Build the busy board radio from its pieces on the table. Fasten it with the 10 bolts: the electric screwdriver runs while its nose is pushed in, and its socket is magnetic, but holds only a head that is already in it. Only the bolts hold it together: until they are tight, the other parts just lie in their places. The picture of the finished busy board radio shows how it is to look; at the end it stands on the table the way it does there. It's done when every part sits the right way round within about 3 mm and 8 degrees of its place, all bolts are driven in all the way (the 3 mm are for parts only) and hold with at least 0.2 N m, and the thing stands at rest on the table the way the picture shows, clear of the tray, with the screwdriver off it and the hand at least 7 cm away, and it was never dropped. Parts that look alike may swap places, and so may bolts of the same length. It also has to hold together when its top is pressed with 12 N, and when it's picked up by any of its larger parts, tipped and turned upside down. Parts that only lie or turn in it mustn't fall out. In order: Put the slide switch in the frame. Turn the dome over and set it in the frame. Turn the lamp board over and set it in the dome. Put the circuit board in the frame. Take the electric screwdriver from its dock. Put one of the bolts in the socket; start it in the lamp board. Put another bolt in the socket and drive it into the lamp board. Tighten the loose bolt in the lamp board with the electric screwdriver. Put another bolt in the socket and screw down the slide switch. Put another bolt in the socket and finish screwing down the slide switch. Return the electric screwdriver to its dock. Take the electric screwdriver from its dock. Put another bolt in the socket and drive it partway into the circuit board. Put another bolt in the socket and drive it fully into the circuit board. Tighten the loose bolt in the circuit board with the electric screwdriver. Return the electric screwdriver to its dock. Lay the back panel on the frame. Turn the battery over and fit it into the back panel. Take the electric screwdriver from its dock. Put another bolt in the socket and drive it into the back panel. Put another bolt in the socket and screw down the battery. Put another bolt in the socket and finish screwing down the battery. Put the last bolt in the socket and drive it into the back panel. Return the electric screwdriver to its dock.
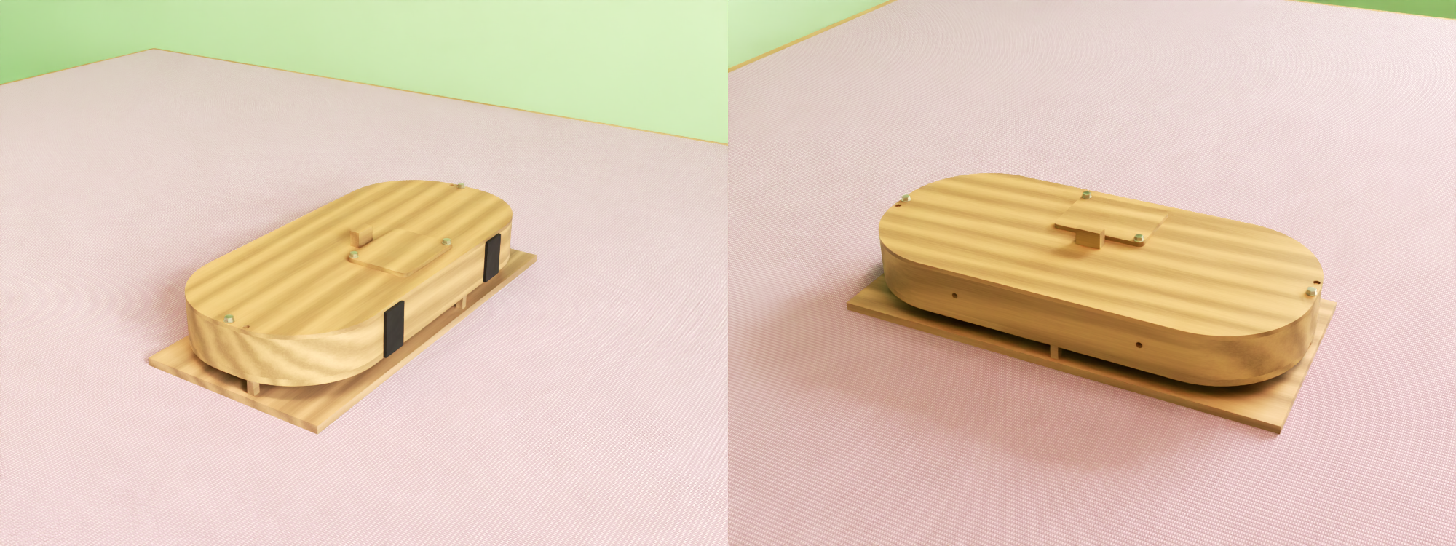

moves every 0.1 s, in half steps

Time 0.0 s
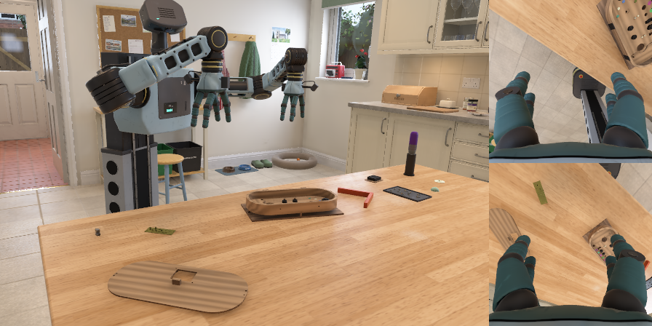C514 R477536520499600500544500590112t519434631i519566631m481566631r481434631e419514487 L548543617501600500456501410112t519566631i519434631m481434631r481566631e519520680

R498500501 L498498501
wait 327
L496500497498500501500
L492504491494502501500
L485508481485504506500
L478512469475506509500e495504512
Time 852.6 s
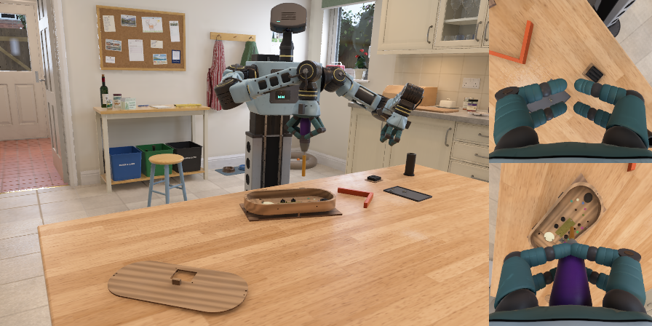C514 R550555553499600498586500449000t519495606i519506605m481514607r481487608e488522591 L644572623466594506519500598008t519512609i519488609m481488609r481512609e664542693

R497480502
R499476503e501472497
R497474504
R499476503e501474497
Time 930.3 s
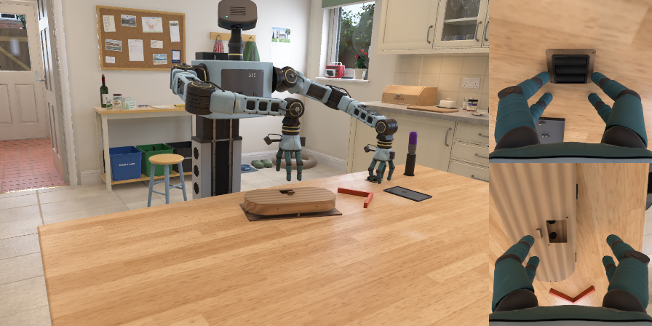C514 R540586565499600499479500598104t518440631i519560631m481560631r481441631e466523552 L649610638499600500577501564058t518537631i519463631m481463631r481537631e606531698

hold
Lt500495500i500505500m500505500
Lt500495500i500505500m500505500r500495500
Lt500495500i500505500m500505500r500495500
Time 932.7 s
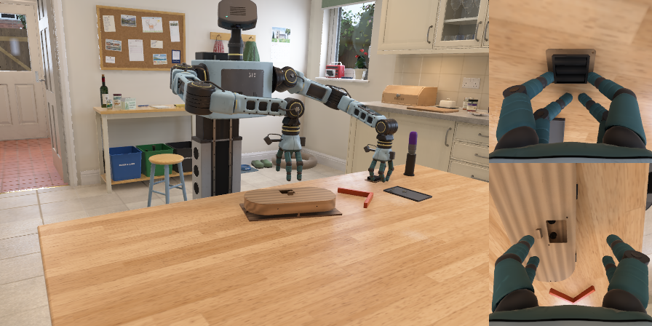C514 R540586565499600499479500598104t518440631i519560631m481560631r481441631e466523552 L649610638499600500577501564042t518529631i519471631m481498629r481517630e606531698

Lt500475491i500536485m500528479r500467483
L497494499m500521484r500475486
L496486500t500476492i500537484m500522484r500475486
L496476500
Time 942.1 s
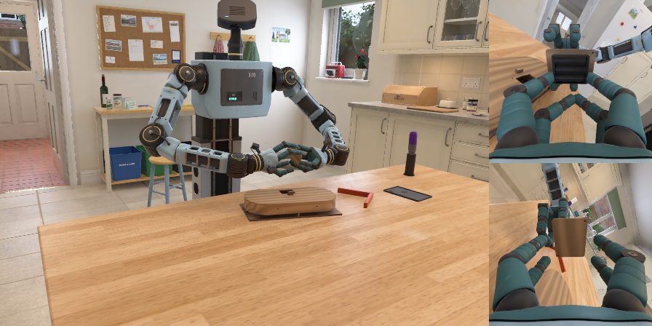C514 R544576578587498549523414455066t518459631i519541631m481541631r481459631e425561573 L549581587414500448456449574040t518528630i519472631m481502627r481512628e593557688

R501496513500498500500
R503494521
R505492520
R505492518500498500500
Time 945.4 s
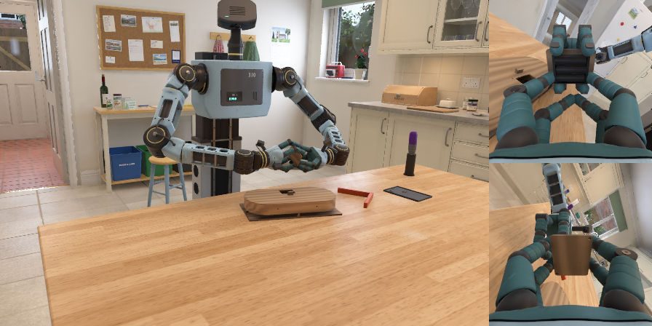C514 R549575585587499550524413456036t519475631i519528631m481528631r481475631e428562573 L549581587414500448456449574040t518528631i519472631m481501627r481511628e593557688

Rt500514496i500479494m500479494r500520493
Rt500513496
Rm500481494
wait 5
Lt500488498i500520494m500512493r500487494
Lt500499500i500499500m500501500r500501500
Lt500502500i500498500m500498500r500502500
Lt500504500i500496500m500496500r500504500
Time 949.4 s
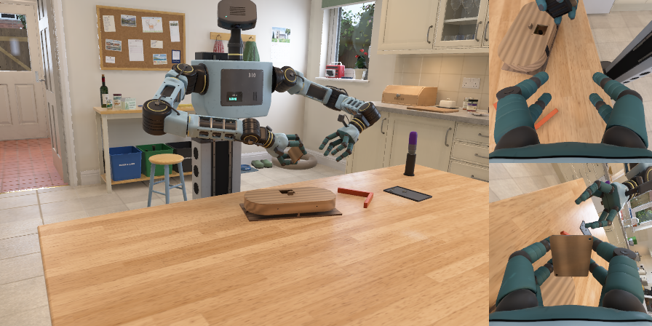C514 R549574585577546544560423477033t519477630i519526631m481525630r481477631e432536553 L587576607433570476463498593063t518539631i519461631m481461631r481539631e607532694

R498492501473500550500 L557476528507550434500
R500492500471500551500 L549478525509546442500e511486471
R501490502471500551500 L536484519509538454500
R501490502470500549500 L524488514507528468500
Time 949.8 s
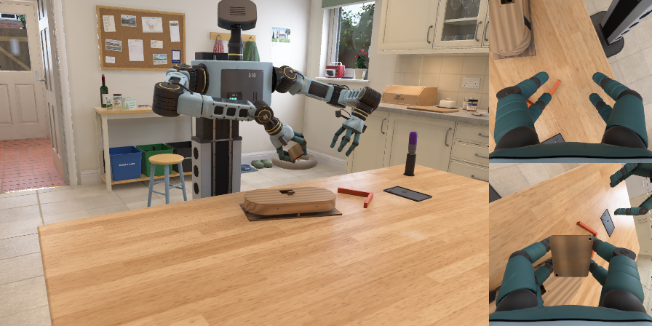C514 R549573584559573535580441488032t519477630i519526630m481525630r481477630e443522548 L597573611458591494490502599063t518539631i519461631m481461631r481539631e609529690

R499490503472500548500 L512492509505518481500
R499490503472500548500 L505496504
R499492503473502550500
R502492503472502548500
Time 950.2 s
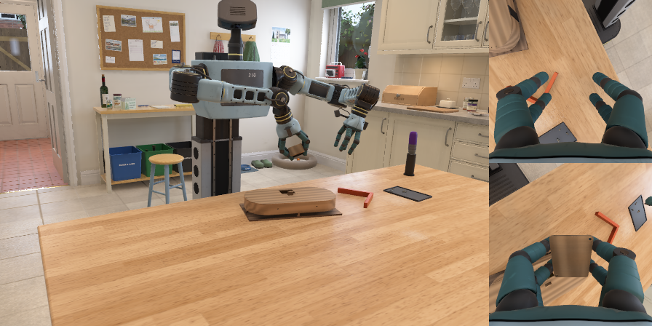C514 R549572584539589523592462495032t519477630i519525630m481525630r481477630e457513549 L599572612465594499498500600063t518539631i519461631m481461631r481539631e609529688

R503494505474500544500e593454530
R503494505477500541500
R501496506480500534500
R500496504483500528500
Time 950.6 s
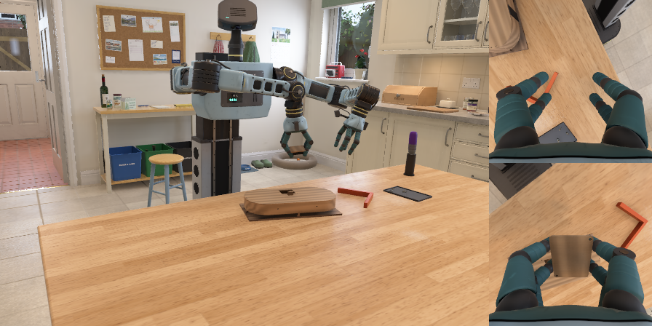C514 R549572584511599507599489499032t519477630i519525630m481525630r481477630e472506554 L599573612465594499498500600063t518539631i519461631m481461631r481539631e609530688

R499496503487500521500
R497498502492500514500
R497498502496500509500
R497500502497500504500r500517495
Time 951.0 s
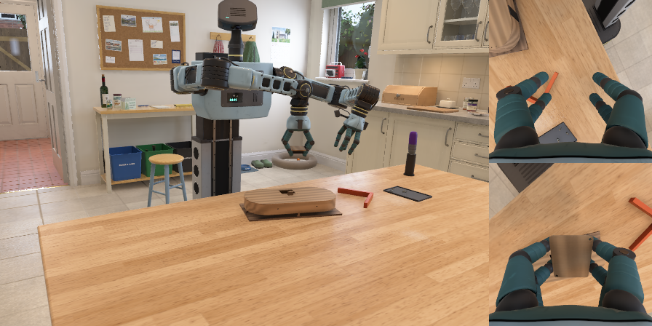C514 R549571584501600501600499499032t519477630i519525630m481525630r481477630e478505558 L599572612465594499498500600063t518539631i519461631m481461631r481539631e609530688

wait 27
Ri500481494
hold
hold
hold
hold
hold
hold
hold
hold
hold
hold
hold
hold
R497500499500502500500
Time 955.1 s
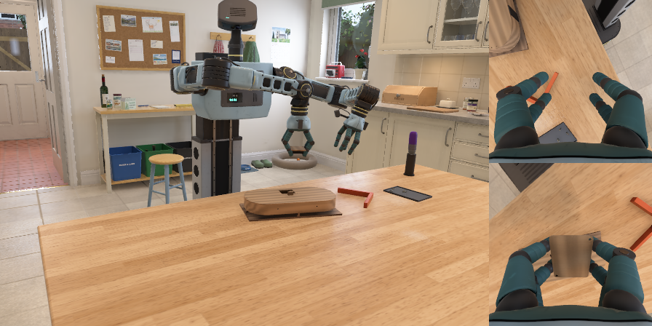C514 R549571585500600500600500499031t519477630i519525630m481525630r481477630e478504558 L599573612465594499498500600063t518539631i519461631m481461631r481539631e609530688

R496502497500504500500
R493506492500510500500
R491508489500516500500
R486512483500526500500
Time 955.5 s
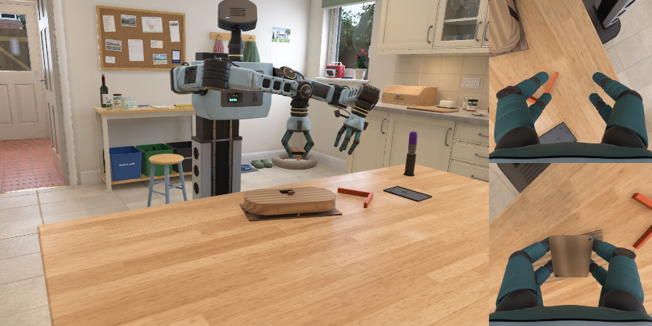C514 R548572583500600501600500494031t519477630i519525630m481525630r481477630e478505557 L599573612465594499498500600063t518539631i519461631m481461631r481539631e609530688

R481516479499532498500
R475520473499542498500
R471520468501548497500e472502483
R468524463502554499500
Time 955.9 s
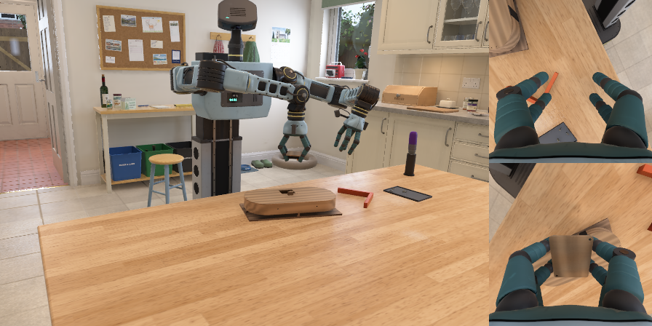C514 R545576579501600500596499472031t519477630i519525630m481524630r481477630e474506555 L599572612465594499498500600063t518539631i519461631m481461631r481539631e609529688

R466526460502558499500
R465530458500562500500
R463528454500564500500
R463526454499564498500
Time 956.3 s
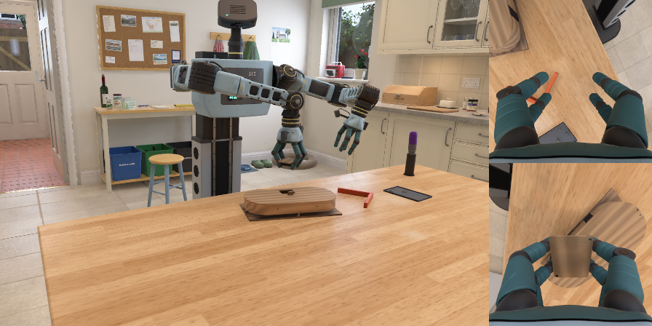C514 R541580573501600501582500443031t519477630i519525630m481524630r481477630e468508552 L599573612465594499498500600063t518539631i519461631m481461631r481539631e609528688

R459526456501562497500e460506486
R460526458499560498500 Le501508497
R463528459500558500500
R468526463500552500500e473510492
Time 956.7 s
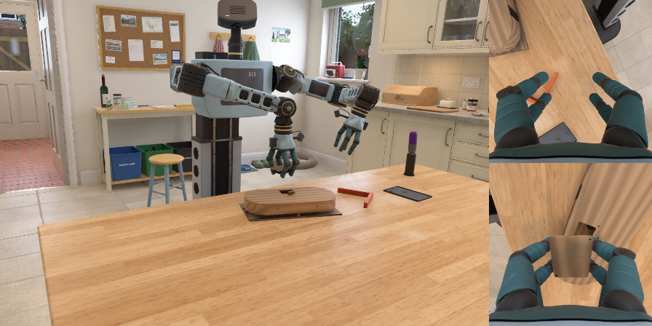C514 R534585564502600500552499415031t519477630i519525630m481524630r481477630e461509550 L599573612465594499498500600063t518539631i519461631m481461631r481539631e609529688

R471522468502546499500
R476516477502538499500
R480514481500530500500r500516495
R487510485500522500500
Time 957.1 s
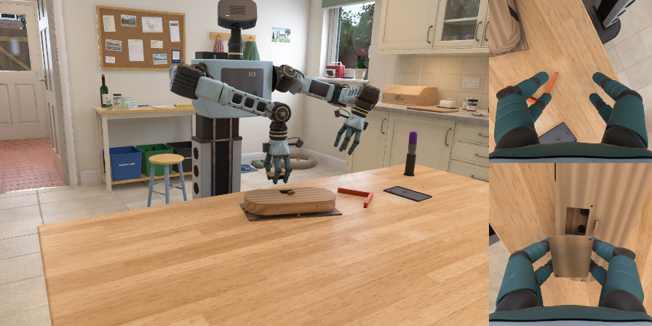C514 R531589560503600501532500405031t519477630i519525630m481524630r481477630e456510549 L599572612465594499498500600063t518539631i519461631m481461631r481539631e609528689

R491508489500516500500
R494504494
hold
hold
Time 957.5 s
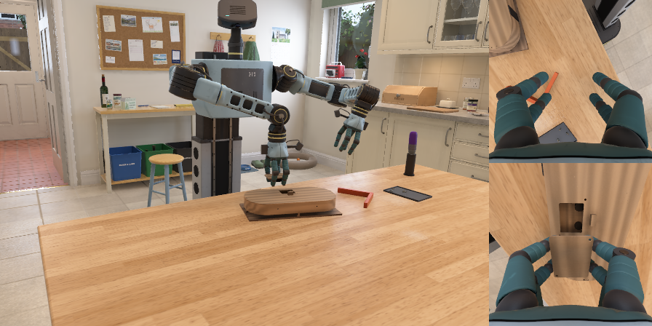C514 R530590558503600501523500403031t519477630i519525630m481524630r481477630e456511549 L599573612465594499498500600063t518539631i519461631m481461631r481539631e609528688

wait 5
R498500501
R498506501
R500514500498500501500
R500522500499500503500
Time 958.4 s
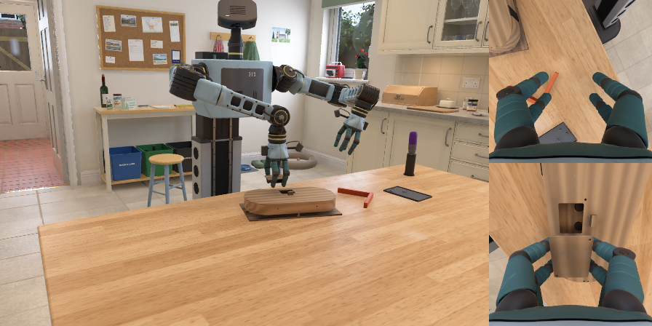C514 R530592558502600500523500403031t519477630i519524630m481524630r481477630e456512549 L599572612465594499498500600063t518539631i519461631m481461631r481539631e609528688

R501524502499498503500
R499524503
R497520504
R497514502
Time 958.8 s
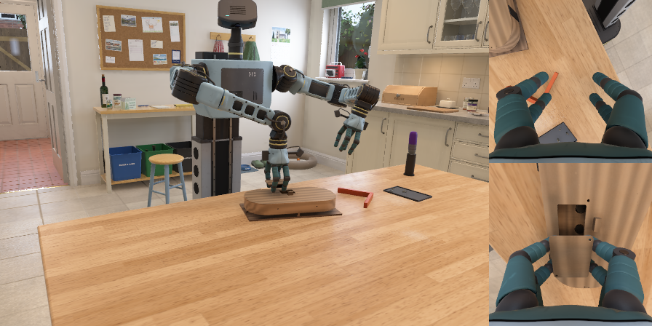C514 R530595558501600500524500403031t519477630i519524630m481524630r481477630e458514549 L599573612465594499498500600063t518539631i519461631m481461631r481539631e609528688

R498510501t500508498i500487496m500488497r500511497
Rt500502499i500496499m500497499r500503499
Rt500499500i500501500m500501500r500499500
Rt500498500i500502500m500502500r500498500
Rr500499500
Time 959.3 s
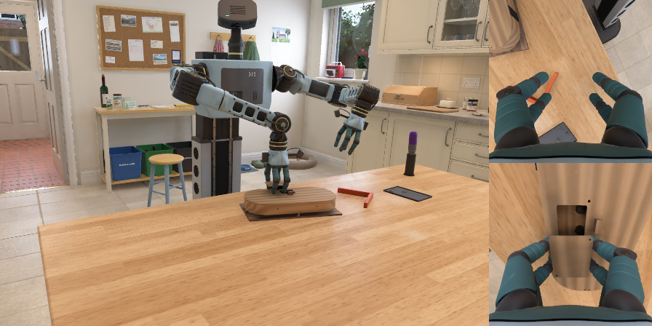C514 R530597558501600500524500403035t519475630i519527630m481526631r481475631e458515549 L599573612465594499498500600063t518539631i519461631m481461631r481539631e609528688

Rt500498500i500502500m500502500r500498500
hold
hold
Rt500498500i500502500m500502500r500498500
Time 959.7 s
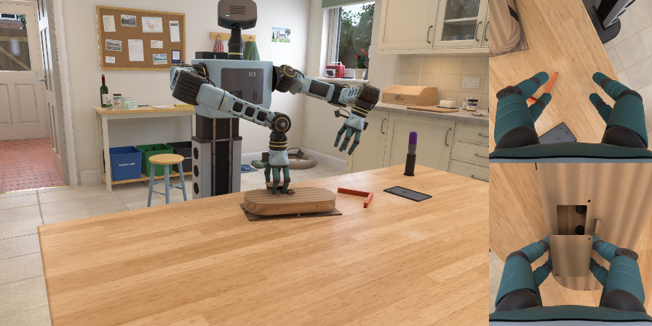C514 R530597558501600500524500403038t519474630i519528630m481528631r481473631e458515549 L599573612465594499498500600063t518539631i519461631m481461631r481539631e609528688

Ri500502500m500502500
hold
hold
Rt500497500i500503500m500503500r500497500
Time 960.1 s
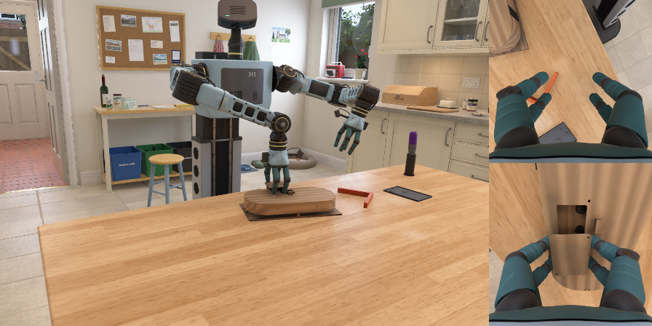C514 R530597558501600500524500403041t519472630i519530630m481529630r481472631e458515549 L599572612465594499498500600063t518539631i519461631m481461631r481539631e609528688

Rt500496500r500496500
Rt500496501i500503501
Rm500502501
Rt500497501i500503501m500503501r500497501
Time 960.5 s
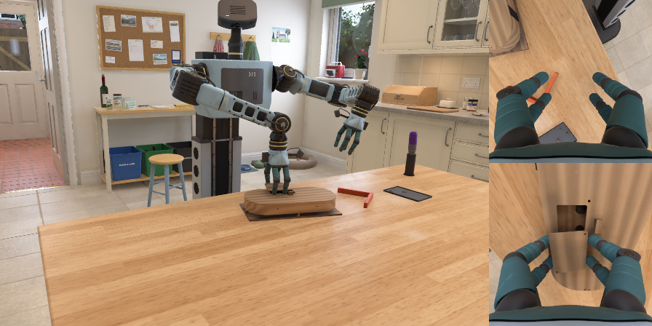C514 R530597558501600500524500403049t519468631i519533631m481532631r481469631e458515549 L599572612465594499498500600063t518539631i519461631m481461631r481539631e609528688

Rt500498500i500501500
Rt500496500i500503500m500504500r500495500
Ri500503500
Rr500497500
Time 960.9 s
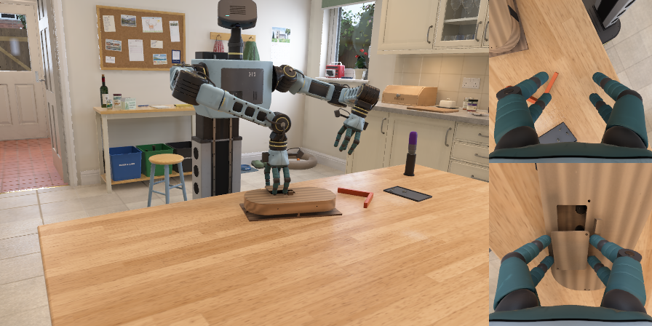C514 R530597558501600500524500403054t519465631i519535631m481536631r481465631e458515549 L599573612465594499498500600063t518539631i519461631m481461631r481539631e609528688

Rm500501500
R497498502
R498492501
R497484499t500505500i500495500m500495500r500505500
R497474499e500482500
